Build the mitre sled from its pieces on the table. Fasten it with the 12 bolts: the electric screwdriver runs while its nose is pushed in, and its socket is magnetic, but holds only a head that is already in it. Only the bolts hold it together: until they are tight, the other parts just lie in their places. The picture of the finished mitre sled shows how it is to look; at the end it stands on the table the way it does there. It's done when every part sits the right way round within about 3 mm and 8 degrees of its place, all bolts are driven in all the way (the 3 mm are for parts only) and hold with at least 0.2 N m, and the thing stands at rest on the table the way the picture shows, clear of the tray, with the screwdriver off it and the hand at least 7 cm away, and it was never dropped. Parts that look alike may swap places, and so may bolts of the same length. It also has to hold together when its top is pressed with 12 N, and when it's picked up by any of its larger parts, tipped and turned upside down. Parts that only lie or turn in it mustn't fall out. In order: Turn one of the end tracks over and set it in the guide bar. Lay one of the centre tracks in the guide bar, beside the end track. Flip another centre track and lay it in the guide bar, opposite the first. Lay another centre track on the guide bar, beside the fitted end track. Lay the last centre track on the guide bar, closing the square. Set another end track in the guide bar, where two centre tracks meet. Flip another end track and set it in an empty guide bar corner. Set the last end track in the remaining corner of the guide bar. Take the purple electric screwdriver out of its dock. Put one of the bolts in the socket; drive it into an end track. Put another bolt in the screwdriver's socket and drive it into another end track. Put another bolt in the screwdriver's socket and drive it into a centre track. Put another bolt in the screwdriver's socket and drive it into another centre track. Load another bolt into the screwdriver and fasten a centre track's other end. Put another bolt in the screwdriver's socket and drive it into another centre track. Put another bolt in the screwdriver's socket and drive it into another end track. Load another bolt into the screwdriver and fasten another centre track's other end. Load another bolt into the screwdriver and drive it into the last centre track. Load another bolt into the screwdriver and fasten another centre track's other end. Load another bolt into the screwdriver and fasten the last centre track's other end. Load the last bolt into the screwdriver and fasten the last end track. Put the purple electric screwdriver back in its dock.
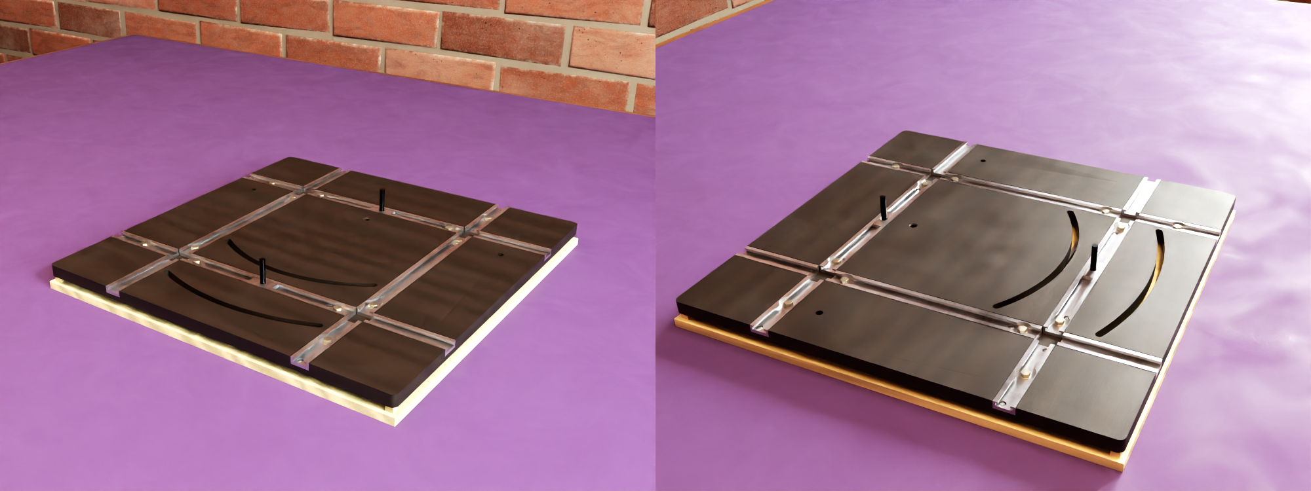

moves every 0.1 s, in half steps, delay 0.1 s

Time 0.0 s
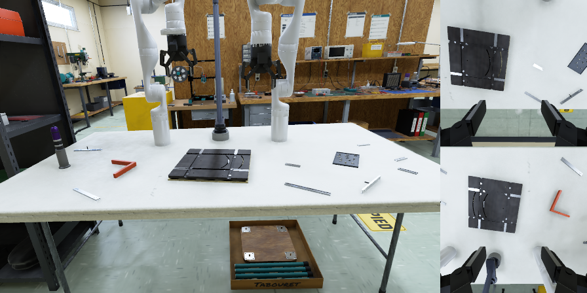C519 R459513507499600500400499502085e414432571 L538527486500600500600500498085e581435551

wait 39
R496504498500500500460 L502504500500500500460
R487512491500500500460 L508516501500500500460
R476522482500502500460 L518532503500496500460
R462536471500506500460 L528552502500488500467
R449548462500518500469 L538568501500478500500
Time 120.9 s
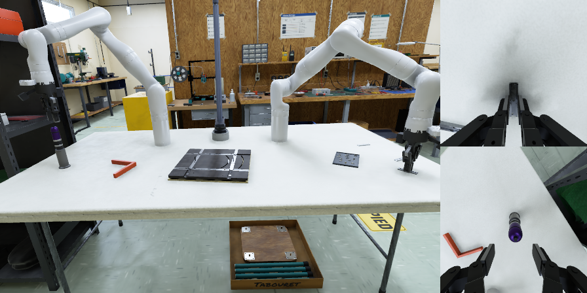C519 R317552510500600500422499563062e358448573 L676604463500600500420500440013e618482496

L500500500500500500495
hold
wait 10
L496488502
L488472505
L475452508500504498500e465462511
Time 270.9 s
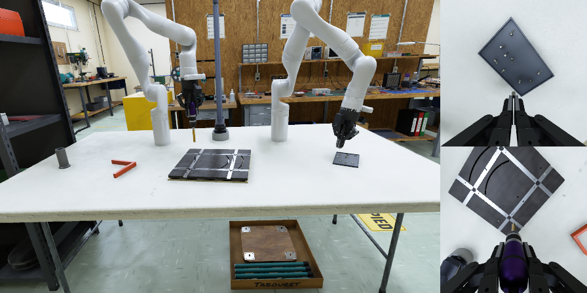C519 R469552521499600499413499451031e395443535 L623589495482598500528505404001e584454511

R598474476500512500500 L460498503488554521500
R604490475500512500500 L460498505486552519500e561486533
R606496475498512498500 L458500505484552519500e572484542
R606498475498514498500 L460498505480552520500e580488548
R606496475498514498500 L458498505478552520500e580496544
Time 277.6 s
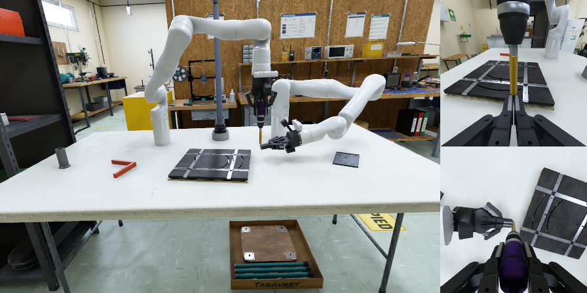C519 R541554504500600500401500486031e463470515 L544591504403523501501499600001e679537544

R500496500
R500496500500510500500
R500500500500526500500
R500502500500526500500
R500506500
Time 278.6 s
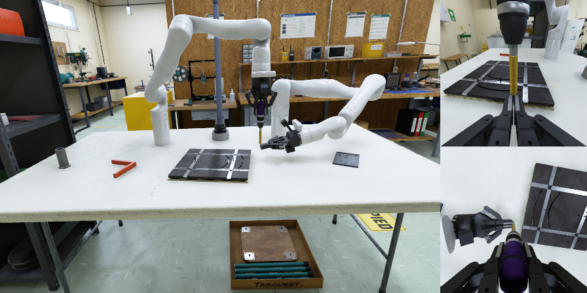C519 R541553504500600500400500500031e463469516 L544591504403522501501499600001e679537544

R500498500500526500500
R500502500500526500500
R498506500
hold
hold
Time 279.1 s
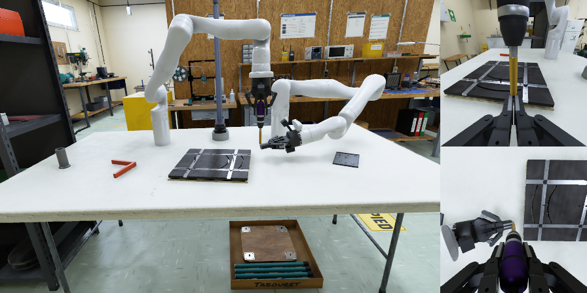C519 R541554504500600500401500515031e463469517 L544590504403522501501499600001e679537544

R500500500
R500496500
R500494500500510502500
R500496500500526500500
R500500500500526500500
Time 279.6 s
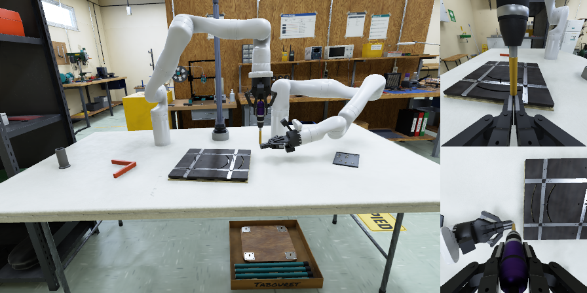C519 R541553504499600500402499517031e463469517 L544590504403522502501499600001e679537544

R500504500500514500500
R500504500
hold
hold
R500500500
R500498500
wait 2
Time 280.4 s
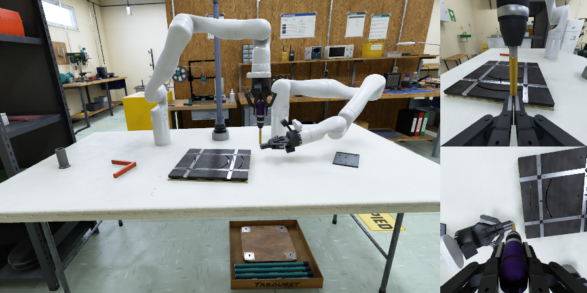C519 R541554504500600500404500529031e463468517 L544590504403522501501499600001e679537544

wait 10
L500500500500500500514
L500500500500500500505
hold
hold
hold
hold
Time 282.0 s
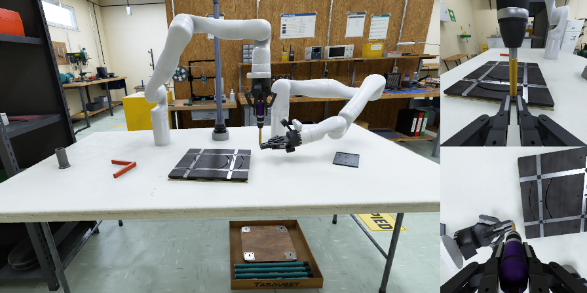C519 R541554504499600500404499529031e463468517 L544590504403522501501499600011e679537544

hold
R500490500 L508498499
R500482500 L518496501
R492480499 L526492500500500500503
R478486496e479492494 L528488500500502500503
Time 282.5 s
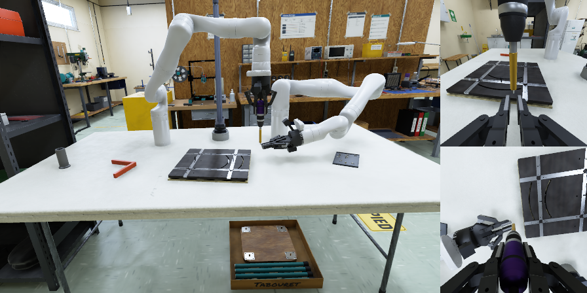C519 R541552503500600500404500529031e463468518 L546590504403522501501499600011e679536545

R453494486 L546488496510498495503
R430500478 L570492494523494490503
R414504473500500500500 L576498496541488483495
R406508476 L564500499556482475500
R404508476 L554502500564478471500
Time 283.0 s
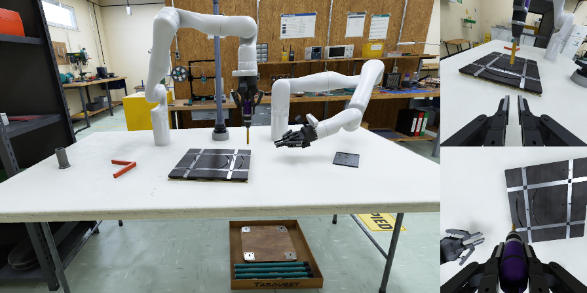C519 R524552499500600500404500529031e450462515 L562588503405531501494478597008e680521552

R406508476 L552502498564474471500e448360474
R408506475 L552502496560470471500
R412506477 L548502496556468473500e432382475
R416506477 L546502498552468474500
R418506479 L546502498550466474500
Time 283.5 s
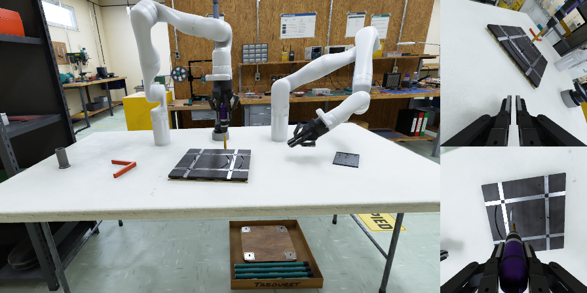C519 R500554493500600500404500529031e429454516 L575588502416554501460436565007e666486546

R418508477 L546502498548464474500
R418508479 L546502498546462474500
R420508480 L544502498542462475500
R424510480e444496507 L544502498538462475500
R430514480 L542502499536460475500
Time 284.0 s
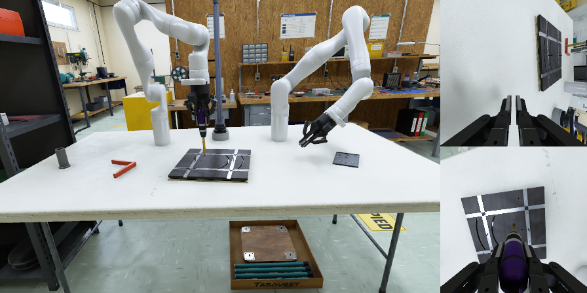C519 R478557487500600500404500529031e413451520 L588589502430572501429431516007e648465542

R445522484 L542500499534458475500
R459526489 L542500499532458477500
R469528492 L542502499532456477500
R481524493 L542504499530454475500
R494520498 L542502499528454476500e424468476
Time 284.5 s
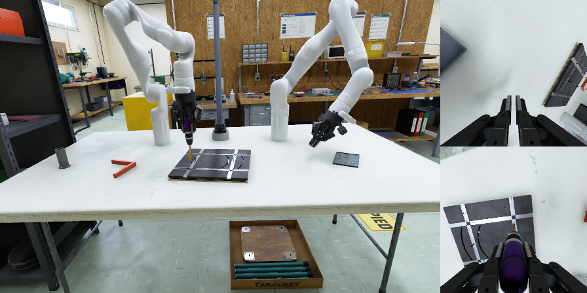C519 R466563484499600500404499529031e403451519 L598589501445583500420447470007e632454539

R498514500 L544502498526452476500e411470465
R498510502 L544500496524450474500e407476463
R500506500 L546500498522448474500e409482463
L546500498520446474500e411488463
R500502500 L546502498518444474500e413496461
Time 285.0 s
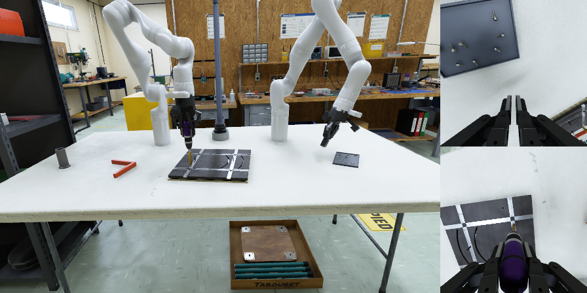C519 R466567483499600500404499529031e403452518 L611590501466594500440478423007e610447531

L546506496516442475500e414504457
L548508496514440473500e414512453
L548512498512440473500e413522445
L550522500508442473500
L552532500506444475500
